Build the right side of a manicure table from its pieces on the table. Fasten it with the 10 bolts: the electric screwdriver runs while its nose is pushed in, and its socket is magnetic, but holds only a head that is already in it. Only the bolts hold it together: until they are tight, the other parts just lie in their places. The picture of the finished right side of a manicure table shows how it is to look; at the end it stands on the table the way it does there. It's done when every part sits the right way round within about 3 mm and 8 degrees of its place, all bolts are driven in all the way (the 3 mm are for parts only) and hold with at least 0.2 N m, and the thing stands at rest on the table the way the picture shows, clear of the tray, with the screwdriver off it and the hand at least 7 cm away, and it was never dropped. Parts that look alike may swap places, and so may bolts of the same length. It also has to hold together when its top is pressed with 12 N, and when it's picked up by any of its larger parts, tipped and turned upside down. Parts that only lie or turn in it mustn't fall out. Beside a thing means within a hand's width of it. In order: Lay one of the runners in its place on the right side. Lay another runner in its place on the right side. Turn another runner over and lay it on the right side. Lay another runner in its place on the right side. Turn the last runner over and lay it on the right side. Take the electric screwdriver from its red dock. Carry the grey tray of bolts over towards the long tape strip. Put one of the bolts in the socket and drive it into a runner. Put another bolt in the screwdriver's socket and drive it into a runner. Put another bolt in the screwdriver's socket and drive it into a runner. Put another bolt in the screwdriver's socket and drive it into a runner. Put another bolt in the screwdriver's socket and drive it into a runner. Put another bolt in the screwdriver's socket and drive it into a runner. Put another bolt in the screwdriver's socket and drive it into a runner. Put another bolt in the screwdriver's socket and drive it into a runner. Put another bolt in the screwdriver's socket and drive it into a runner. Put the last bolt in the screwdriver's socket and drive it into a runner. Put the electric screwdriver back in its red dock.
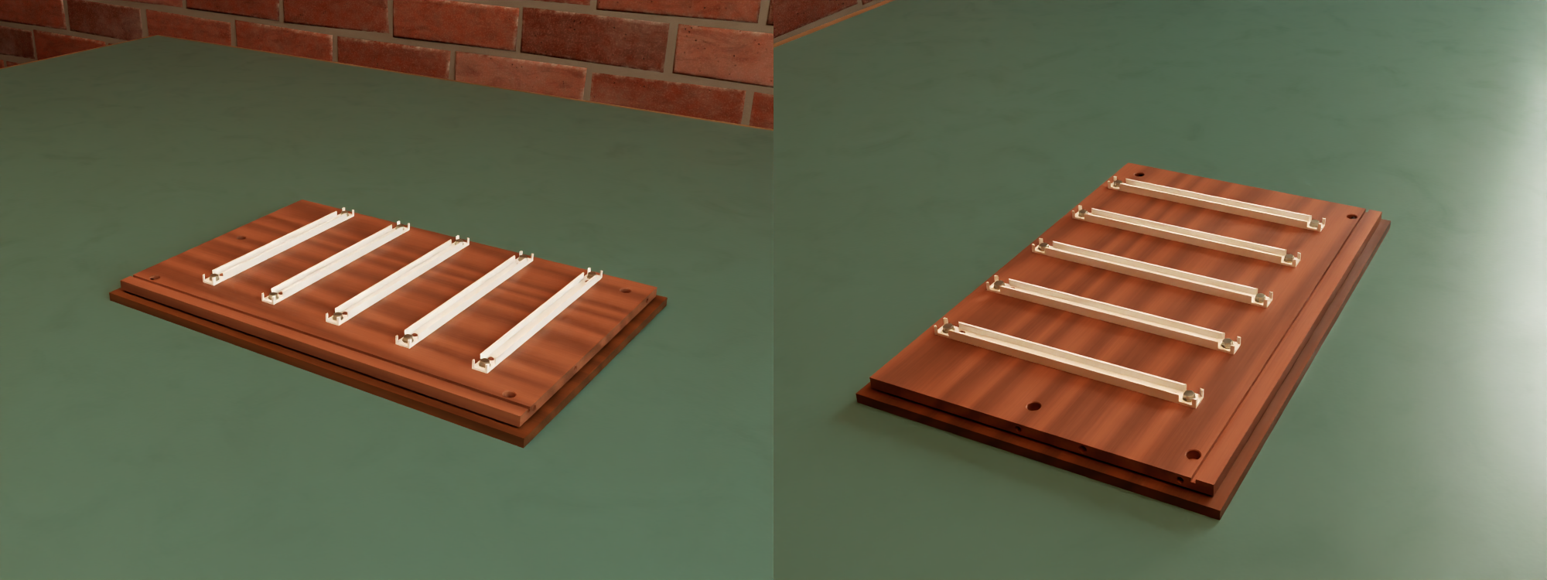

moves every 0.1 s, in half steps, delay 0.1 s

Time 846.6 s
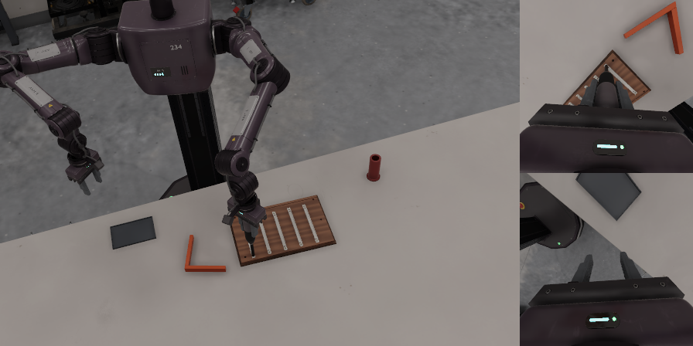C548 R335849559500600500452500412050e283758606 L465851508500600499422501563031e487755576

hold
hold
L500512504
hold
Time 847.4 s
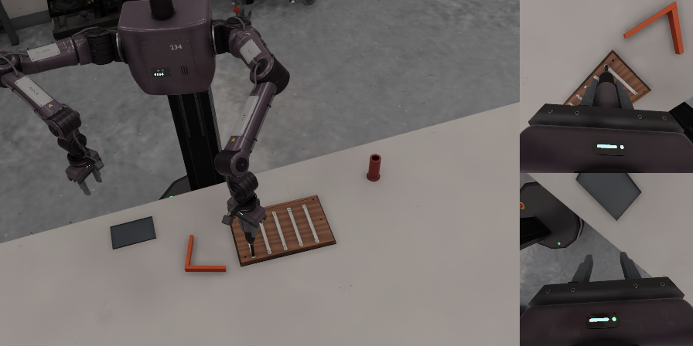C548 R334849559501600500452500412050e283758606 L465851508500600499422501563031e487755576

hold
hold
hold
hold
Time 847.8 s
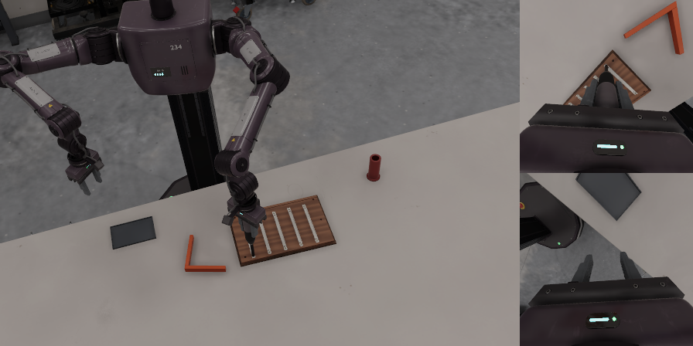C548 R335849559500600500452500412050e283758606 L465851508500600499422501563031e487755576

hold
hold
hold
hold
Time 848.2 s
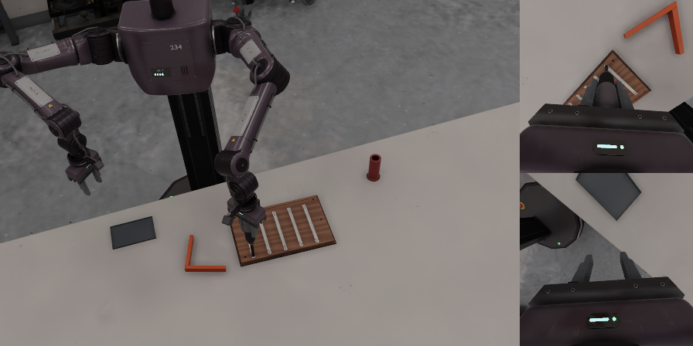C548 R335849559500600500452500412050e283758606 L465851508500600499422501563031e487755576

hold
hold
hold
hold
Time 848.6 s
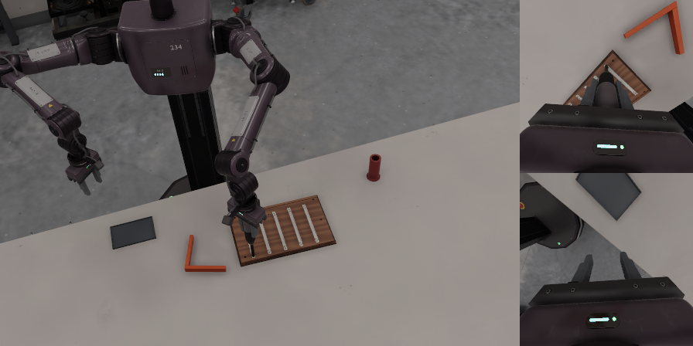C548 R335849559500600500452500412050e283758606 L465851508500600499422501563031e487756576

hold
hold
hold
hold
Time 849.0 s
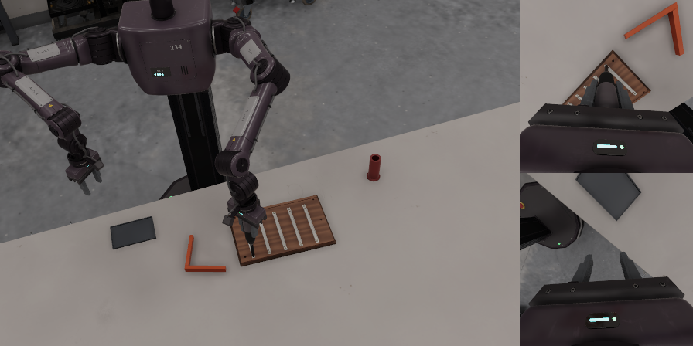C548 R335849559500600500452500412050e283758606 L465851508500600499422501562031e487756576

hold
hold
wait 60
L500506504498500500500
L497504506498500498500
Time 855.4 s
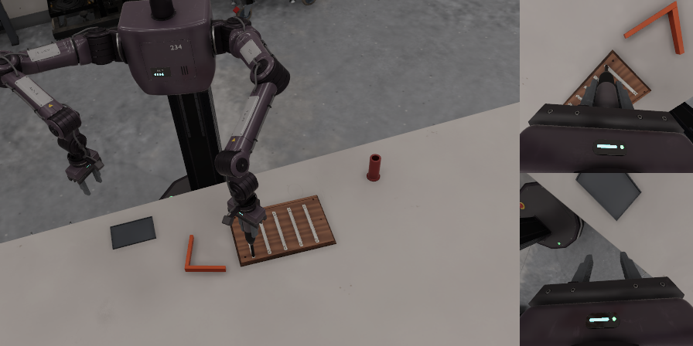C548 R335849559500600500452500412050e283758606 L465851508500600499422501563031e487756576

L493502507496500494500
L487504511491500489500
L481504516489500485500
L477506516486500481500
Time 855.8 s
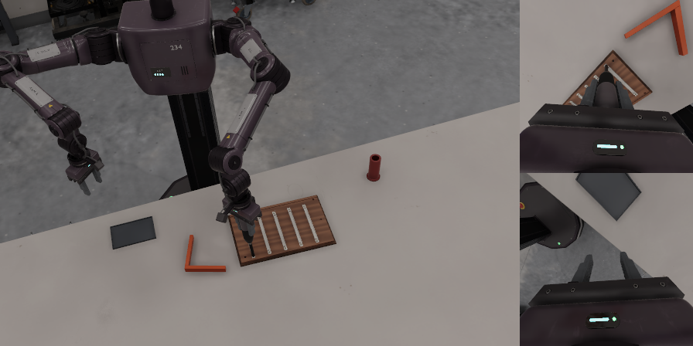C548 R335849559500600500452500412050e283758606 L462851509507600494422510562031e487754576

L475508518486500479500
L475510518486500479500
L477512518486500479500
L479510516488502481500
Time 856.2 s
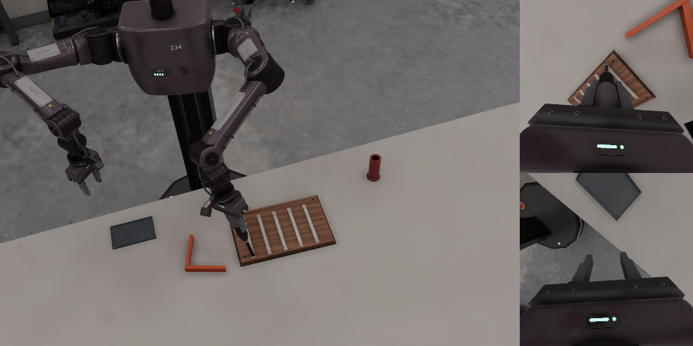C548 R334849559500600500452500412050e283758606 L456852513524596484425529560031e483752575

R502498502 L483508515489502483500
L489498513491500489500
L497486514
L506470526502500504500
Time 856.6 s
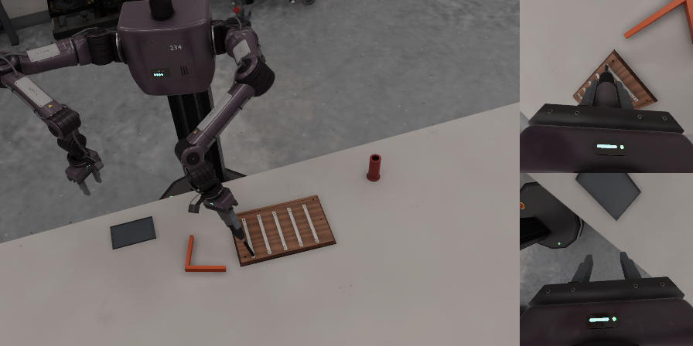C548 R334849559501600500452500412050e283758606 L452852515535591476430542558031e477753573

L513456539507500509500e538468519
L521446555511500517500
L528440568516500523500
L532438574518498527500e587464557
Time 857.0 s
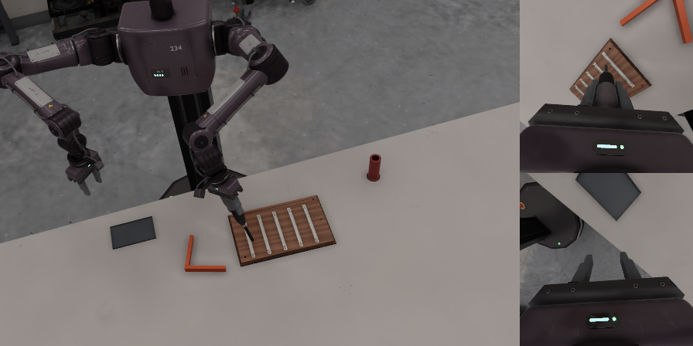C548 R334849559501600500452500412050e282759607 L456843525526595483426531560031e487746578

L532438578518498527500e577460564
L528442572516500525500
L523450562514500523500
L518464545511500515500
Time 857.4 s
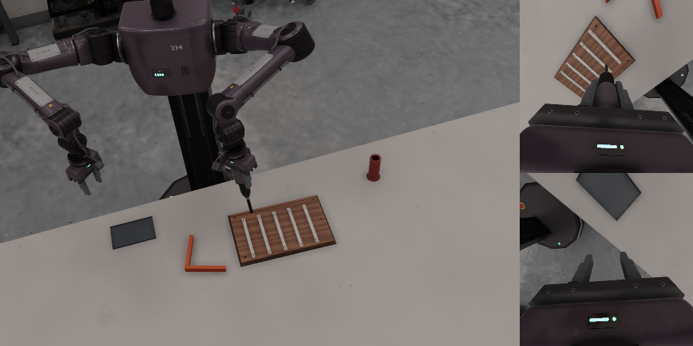C548 R335849559500600500452500412050e282758607 L462830540506600495422508562031e506739593

L510476525507500509500
L503486512
hold
hold
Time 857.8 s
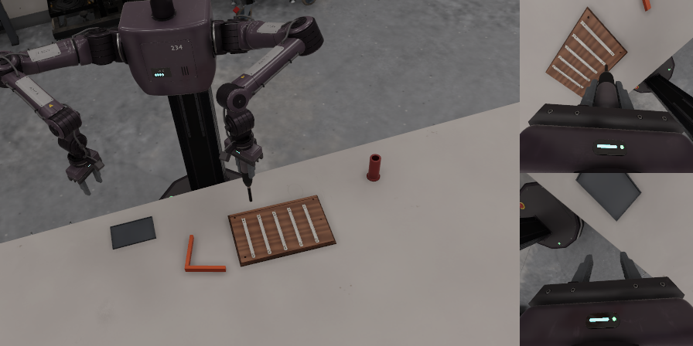C548 R335849559500600500452500412050e283759607 L464826545500600499422501562031e513739599

L500498504
hold
hold
hold
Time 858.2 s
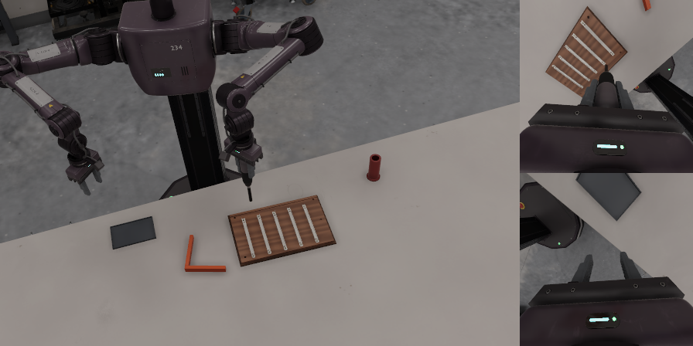C548 R335849559500600500452500412050e283759607 L464826545500600499422501562031e513739599

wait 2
B500501508
B500503523
B500505540
L506498503500500502500 B500507553
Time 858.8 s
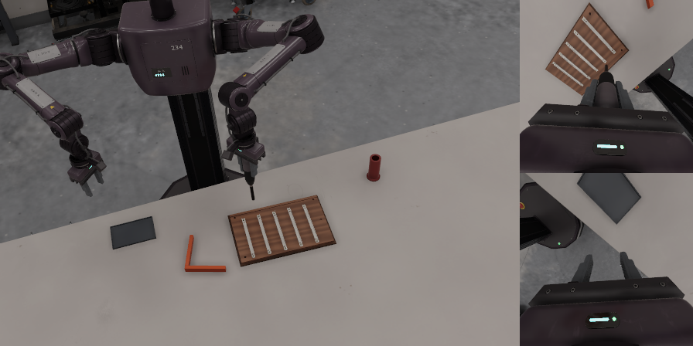C548 R338849557501600500455500411050e285759603 L468826547501600499420501560031e515739603

B500508562
B499509564
B499508561
B500507553
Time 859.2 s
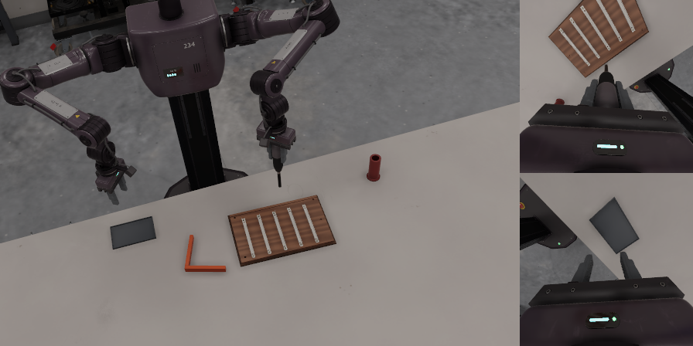C548 R362849547500600500472500404050e301758583 L492826561500600499410500544031e527739625

B500505542
B500503526
hold
hold
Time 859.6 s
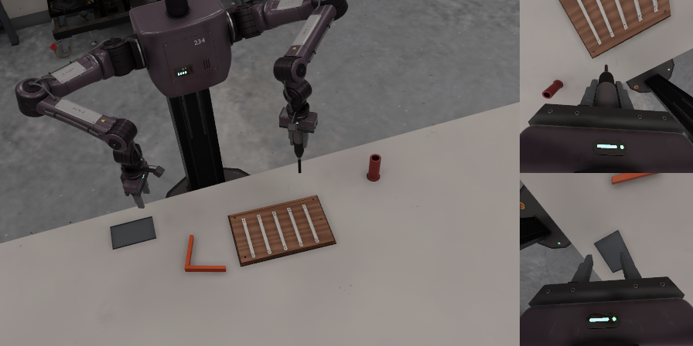C548 R380849543500600500485500401050e314758570 L507826574500600499405500532031e534739641

hold
hold
hold
hold
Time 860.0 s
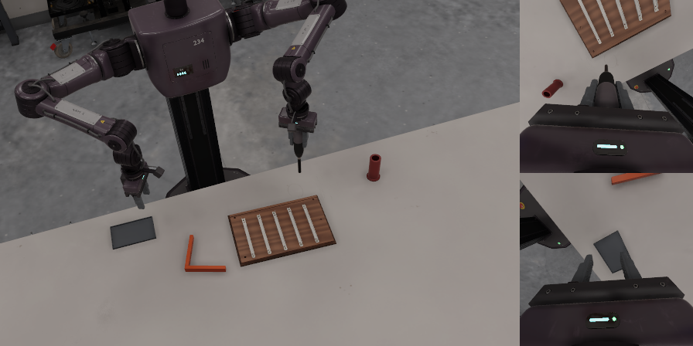C548 R379849542500600500485500401050e314759570 L506826573500600499405500532031e533739641

hold
hold
hold
hold
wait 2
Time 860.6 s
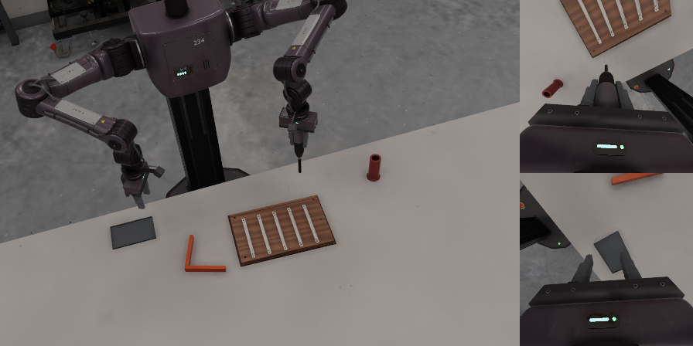C548 R380849543500600500485500401050e314759570 L506826574500600499405500532031e533739641

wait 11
L504496504
L515496507
L533496511
L553498516
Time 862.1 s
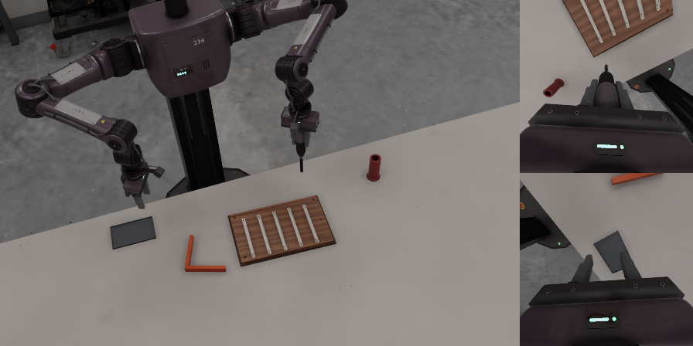C548 R380849542500600500485500401050e314759570 L508826574500600499405500532031e534740642

L574498522
L588498527
L594498526e513508537
L596498524498500500500
